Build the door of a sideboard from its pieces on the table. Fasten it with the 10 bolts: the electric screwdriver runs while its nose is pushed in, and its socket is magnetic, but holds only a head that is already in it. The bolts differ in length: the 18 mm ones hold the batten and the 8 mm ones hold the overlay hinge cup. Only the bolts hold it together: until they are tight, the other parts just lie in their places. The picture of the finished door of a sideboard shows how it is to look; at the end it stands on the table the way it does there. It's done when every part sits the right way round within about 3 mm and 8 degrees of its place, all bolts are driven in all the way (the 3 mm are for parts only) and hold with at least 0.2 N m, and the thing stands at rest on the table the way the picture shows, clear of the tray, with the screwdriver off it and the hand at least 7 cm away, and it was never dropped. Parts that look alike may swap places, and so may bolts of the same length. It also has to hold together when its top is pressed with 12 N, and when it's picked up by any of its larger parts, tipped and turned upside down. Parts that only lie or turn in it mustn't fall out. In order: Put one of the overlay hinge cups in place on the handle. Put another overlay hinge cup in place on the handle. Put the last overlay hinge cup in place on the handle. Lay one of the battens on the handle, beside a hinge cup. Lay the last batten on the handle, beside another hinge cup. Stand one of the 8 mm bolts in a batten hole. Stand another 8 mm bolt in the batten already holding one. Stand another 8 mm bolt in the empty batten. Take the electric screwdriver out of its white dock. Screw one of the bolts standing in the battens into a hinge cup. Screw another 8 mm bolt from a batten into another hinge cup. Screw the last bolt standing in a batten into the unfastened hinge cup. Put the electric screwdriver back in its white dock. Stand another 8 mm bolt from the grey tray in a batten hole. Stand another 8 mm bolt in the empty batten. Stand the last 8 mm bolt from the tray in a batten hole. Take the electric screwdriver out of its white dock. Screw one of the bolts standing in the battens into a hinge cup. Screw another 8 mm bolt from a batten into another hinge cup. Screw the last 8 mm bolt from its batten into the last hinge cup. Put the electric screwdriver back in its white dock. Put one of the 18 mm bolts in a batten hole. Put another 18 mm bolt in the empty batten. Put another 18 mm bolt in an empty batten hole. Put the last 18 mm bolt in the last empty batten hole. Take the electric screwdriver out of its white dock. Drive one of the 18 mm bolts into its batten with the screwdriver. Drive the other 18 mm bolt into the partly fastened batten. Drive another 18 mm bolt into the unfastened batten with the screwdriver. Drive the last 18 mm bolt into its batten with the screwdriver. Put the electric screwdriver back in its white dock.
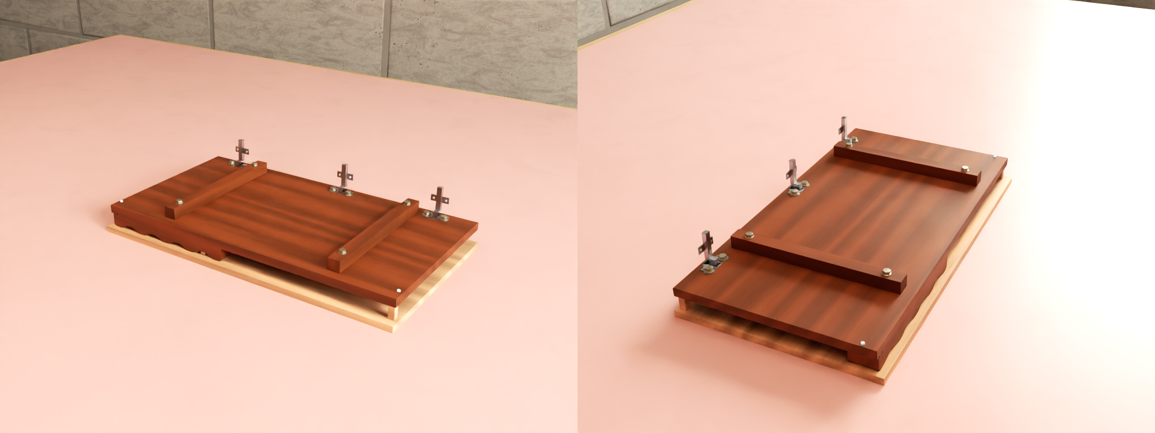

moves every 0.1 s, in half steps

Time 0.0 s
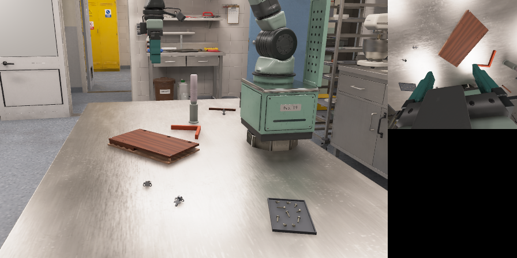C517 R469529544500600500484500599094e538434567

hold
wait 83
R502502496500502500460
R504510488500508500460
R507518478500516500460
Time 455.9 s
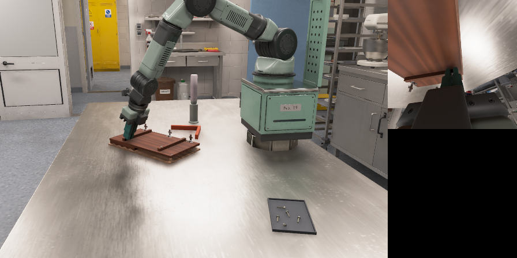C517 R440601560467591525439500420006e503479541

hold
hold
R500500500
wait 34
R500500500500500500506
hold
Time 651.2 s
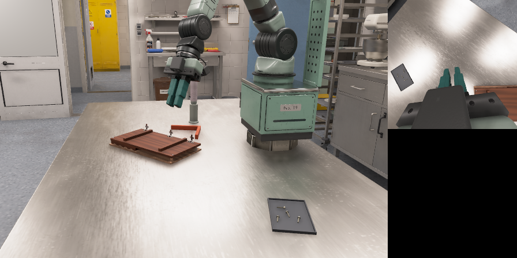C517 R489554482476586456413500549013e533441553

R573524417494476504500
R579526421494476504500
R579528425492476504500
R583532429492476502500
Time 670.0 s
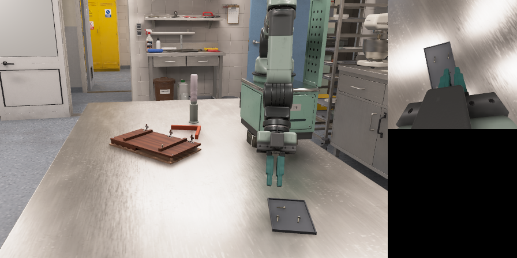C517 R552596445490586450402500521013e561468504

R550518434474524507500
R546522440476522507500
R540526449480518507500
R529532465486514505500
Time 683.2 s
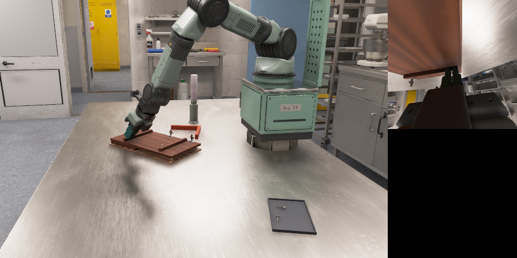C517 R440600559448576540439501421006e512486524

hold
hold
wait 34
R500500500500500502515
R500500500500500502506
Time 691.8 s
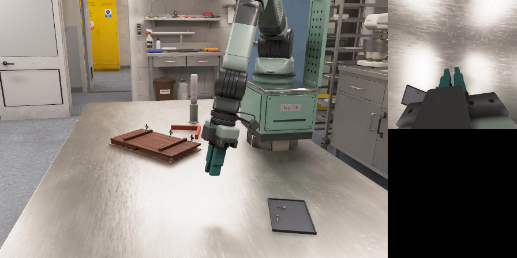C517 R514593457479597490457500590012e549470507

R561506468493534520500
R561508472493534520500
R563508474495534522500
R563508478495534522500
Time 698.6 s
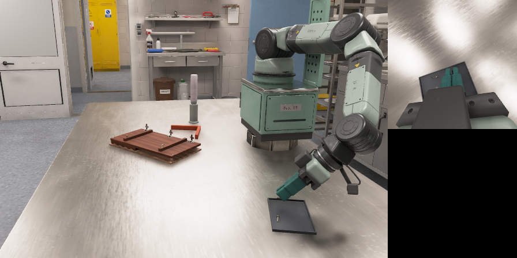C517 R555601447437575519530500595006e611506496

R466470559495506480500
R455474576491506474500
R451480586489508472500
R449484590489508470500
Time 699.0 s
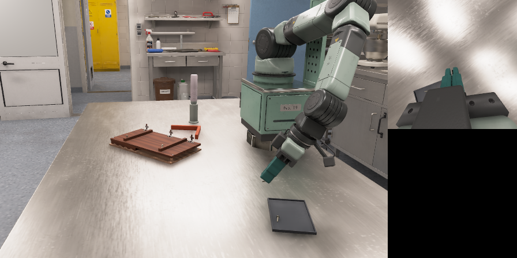C517 R547596461452586517534501594006e605486499

R447490590489508470500
R447492590489508470500
R447492592489508470500
R447492592489508470500
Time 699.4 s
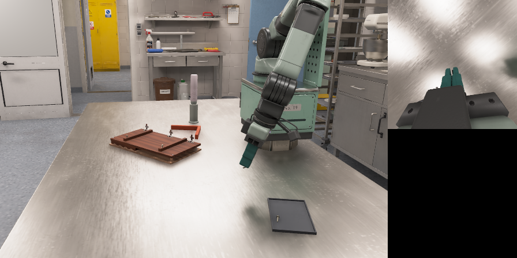C517 R536594480472595511539500592006e583468503

R447494592487510470500
R447496588487510470500
R445496588485508469500
R447496584485508471500
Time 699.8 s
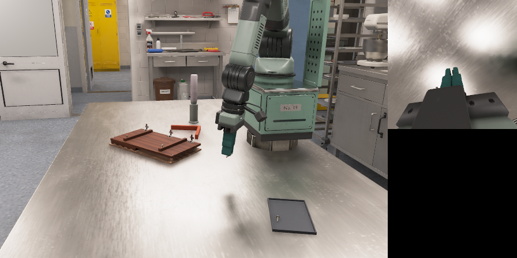C517 R525593498493600503544500590006e550458516

R445496588485508471500e352486609
R447498590485508471500
R447500592485508469500
R445500592485508469500
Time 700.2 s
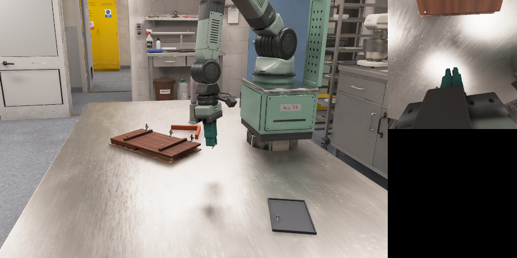C517 R515593516513599493549500587006e521456540

R445500592483508471500e407522641
R447500590483510471500
R447502590483510471500
R443504592481508471500
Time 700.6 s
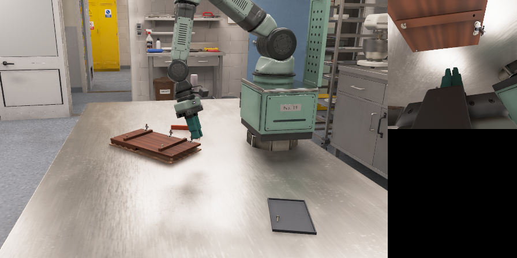C517 R504592534531593480555500584006e505462567

R445504590481508473500
R447506586483508473500
R451510578485508475500
R457514568485506479500
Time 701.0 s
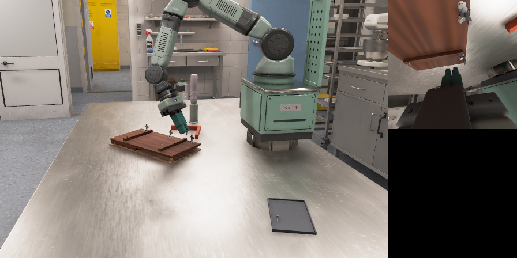C517 R493594552546582466559500581006e497472588

R466518553489504486500
R477518535492504490500
R489516516
R496514506
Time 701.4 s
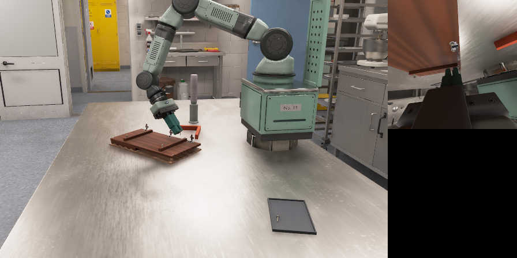C517 R488597560552576460561500579006e494481595

hold
hold
hold
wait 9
R502500500
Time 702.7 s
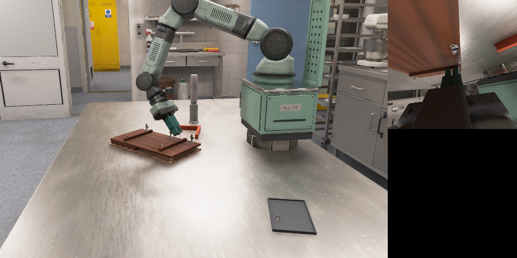C517 R487598560552576460561500579006e494481595

R506500498
R508500496
R510500494498498500500
R508500494
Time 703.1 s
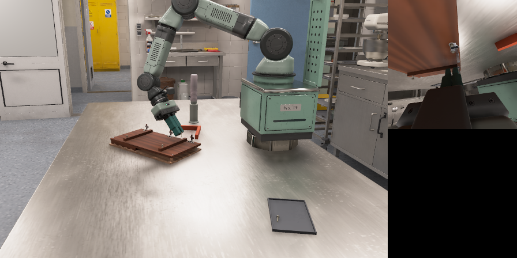C517 R489598559552576460561500579006e494481595

R508502494
R508502494
R508502494
R504502496
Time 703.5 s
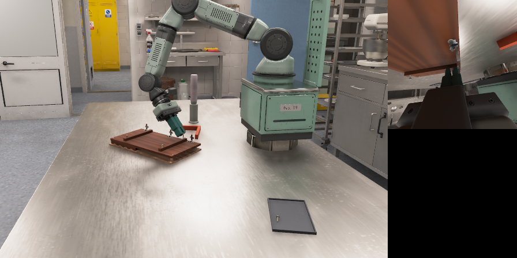C517 R491598558552575460561501579006e494481595

R502504498
R500504500
hold
R500502500
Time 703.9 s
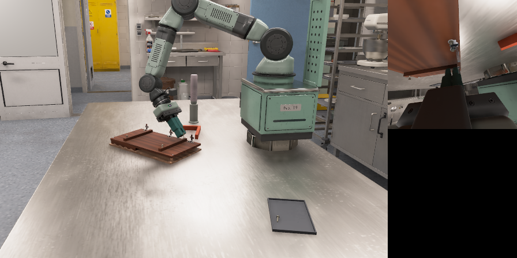C517 R491599558552575460561501580006e494481595

R500502500
R500504500
hold
R500502500
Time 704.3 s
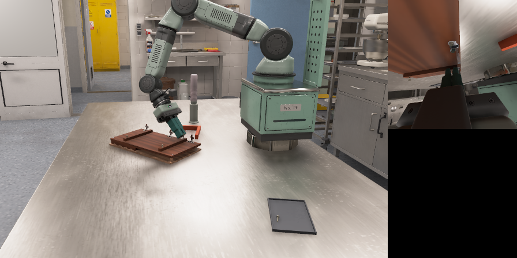C517 R491600558552575460561501580006e493482595

R500502500
R500504500
hold
R500502500
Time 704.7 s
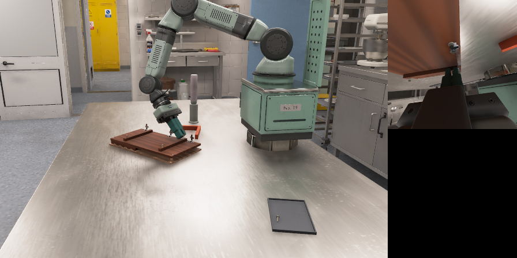C517 R491600558552575460561501580006e493482595

R500502500
R500504500
hold
hold
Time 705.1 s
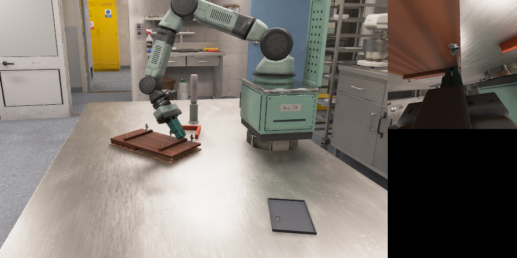C517 R491601558552575460561501580006e493483595

hold
hold
hold
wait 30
R500500500500500500506
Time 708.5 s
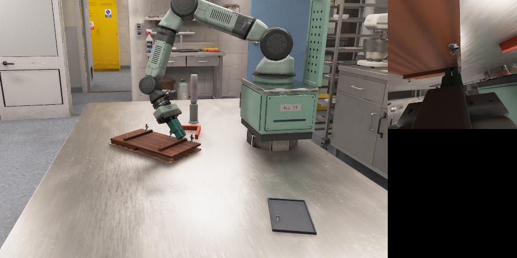C517 R491601558552575460561501580006e493483595

hold
hold
hold
hold
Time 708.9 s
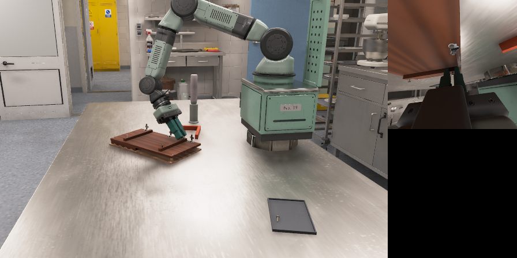C517 R491601558552575460561501580012e493483595

R500494500
R500482500
R500472500
R500472500
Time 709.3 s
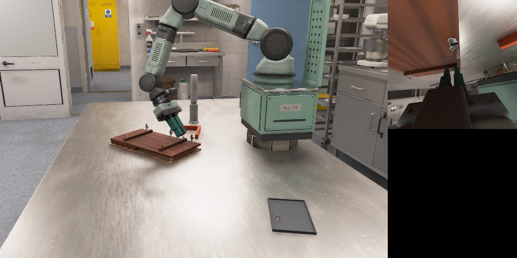C517 R491598558552576460561501579012e494480595

R504474490502500500500
R513476474506498504500
R524480453508496510500
R530484435509494514500
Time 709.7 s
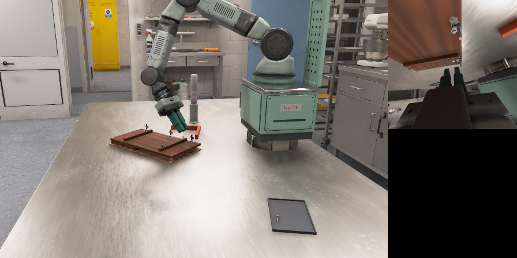C517 R493593553550578463560500580012e497473590

R537488421513494517500
R541492413513492519500
R545494410513492521500
R543496410513492521515
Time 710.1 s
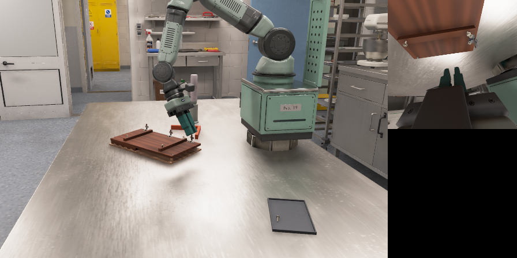C517 R501591536541587473555500583012e502465574

R543498410513494521500
R543500412513494521500
R545500408511492520500
R541500409511492520500
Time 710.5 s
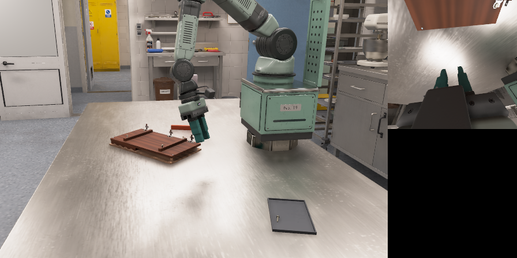C517 R510591517529594483551500586027e511460553

R541502409511492522500
R543502408511492522500
R543504408511494522500
R541504409511494522500
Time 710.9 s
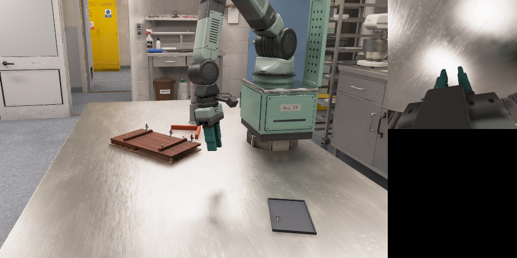C517 R519591499514599492547500588027e528458530

R543504408511492522500
R541504409511492522500
R541506407511492522500
R543508408509492522500
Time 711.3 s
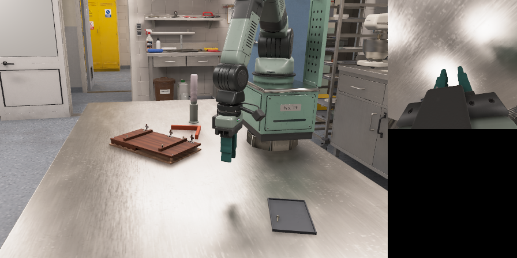C517 R527592480499600501542500591027e552462511

R541508407509492522500
R543510408509492522500
R544512406509492524500
R541514407509492524500
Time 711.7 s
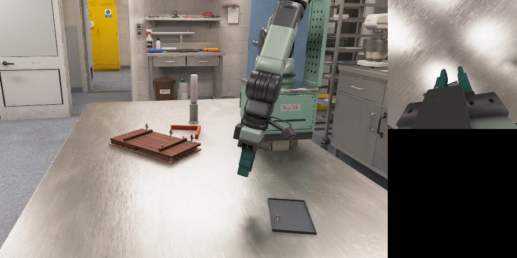C517 R536594461483598507537500593027e574473500

R541516407507492522500
R539520411507494522500
R537524417507494520500
R535528425505494518500
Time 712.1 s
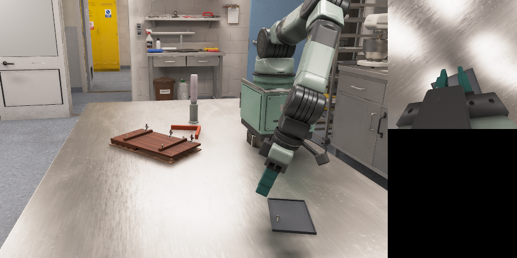C517 R544598442468594512532499595027e588491493

R524532445503494514500
R517536463502496510500
R509532480500498506500
R502522490
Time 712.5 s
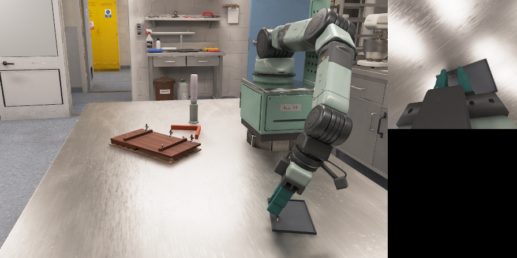C517 R548605434460591513530500595027e591505491

R500512496
R498504500500500500500
hold
hold
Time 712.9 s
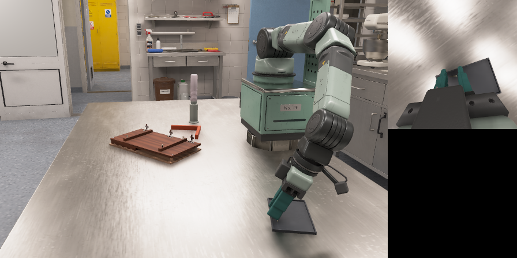C517 R548606433460591512530500595027e591507491

hold
hold
hold
hold
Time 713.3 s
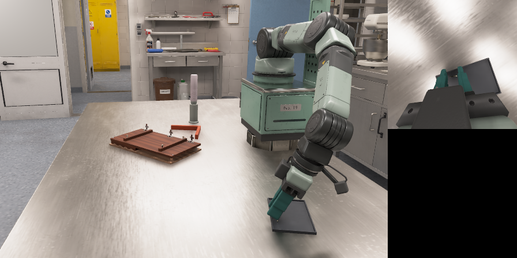C517 R548606433460591512530500595027e591507491

hold
hold
hold
hold
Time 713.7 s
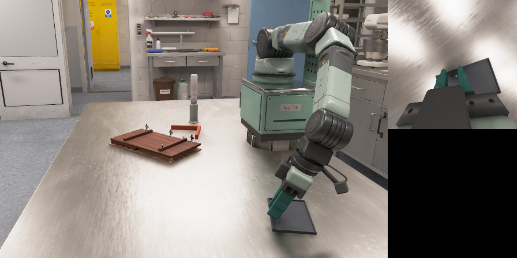C517 R548606433460591512530500595027e591507491

hold
R500504500
R498508500
R498512500
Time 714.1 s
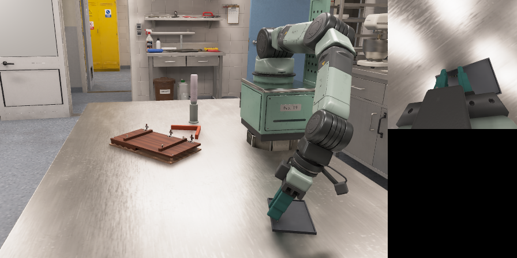C517 R548607433460591512530500595027e591508491

R498510498
R500510500
R500506500
R500506500
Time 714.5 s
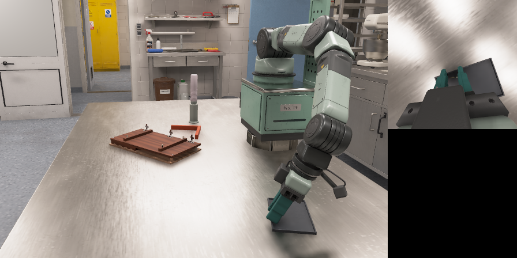C517 R548609433460591512530500595027e590509490

R500504500
hold
R500500500
hold
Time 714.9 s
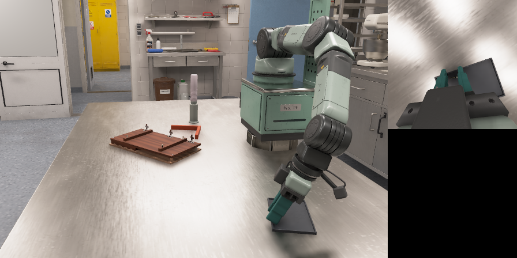C517 R548609433460591512530500595027e590509490

hold
hold
hold
hold
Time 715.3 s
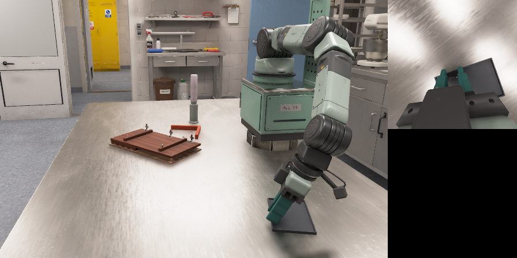C517 R548609433460591512530500595027e590509490

R500500500500500500497
hold
R500500500500500500497
hold
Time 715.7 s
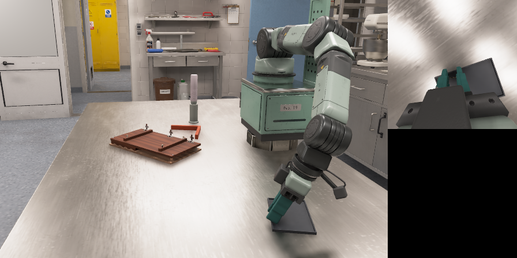C517 R548609433460591512530500595022e590509490

R500500500500500500497
hold
R500500500500500500497
hold
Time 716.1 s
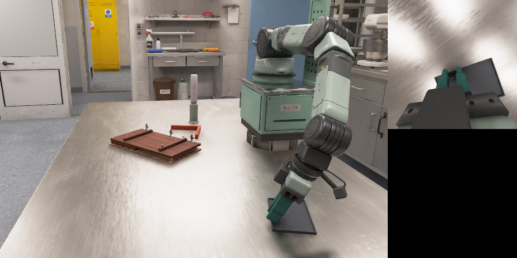C517 R548609433460591512530500595020e590509490

hold
hold
hold
hold
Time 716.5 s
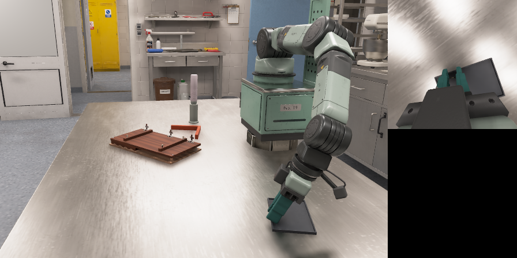C517 R548609433460591512530500595020e590509490

hold
hold
R500492500
R502486500
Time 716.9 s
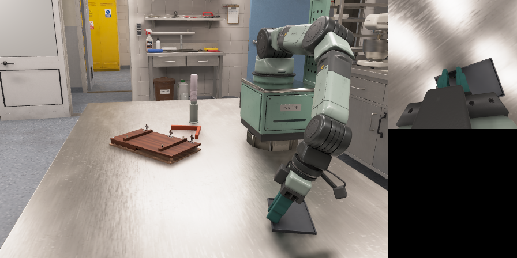C517 R548608433460591513530500595020e590509490

R508488504
R512500510
R510508508
R504510502
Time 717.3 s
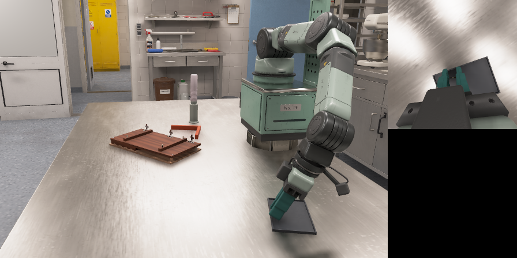C517 R550608434460591512530500595020e592507491

R500508500
R500504500
hold
hold
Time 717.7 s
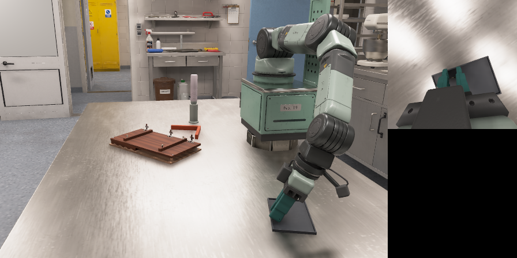C517 R550609434460591512530500595020e592508491

hold
hold
hold
hold
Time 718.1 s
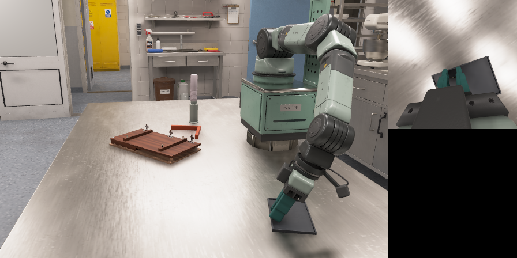C517 R550609434460591512530500595020e592508491

R500500500500500500507
hold
hold
hold
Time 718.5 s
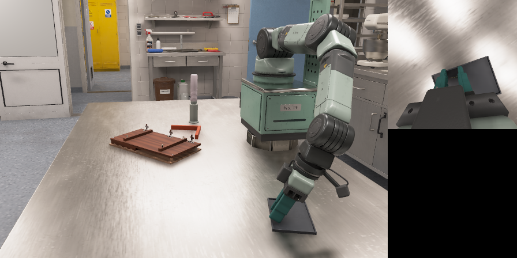C517 R550609434460591512530500595027e592508491

R500498500
R500488500
R500480500
R500476500
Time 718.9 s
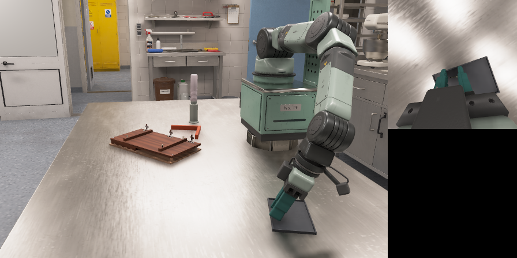C517 R550607435460591512530500595027e592506491

R500476498500498500500
R500480496500492498500
R500482496498484496500
R498488496498474494500
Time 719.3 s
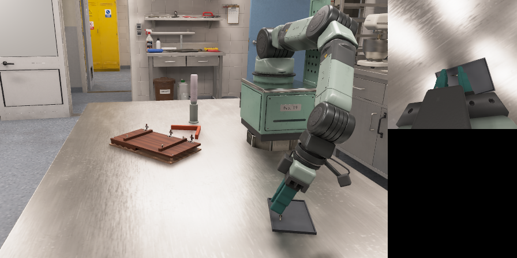C517 R550603434460591510525500597027e593502492

R500490494498468492500
R500494492498464490500
R500494492500464488503
R500496492500462488500
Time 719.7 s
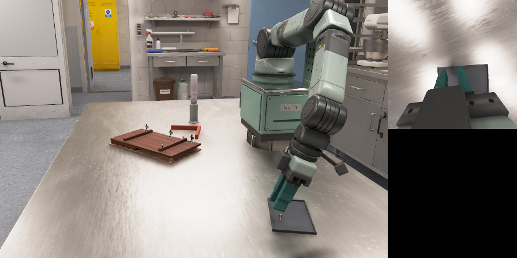C517 R550601433465594500500500600030e589494493

R502496492500462490500
R502496492500462490500
R502498494502464490500
R500498492502464490500
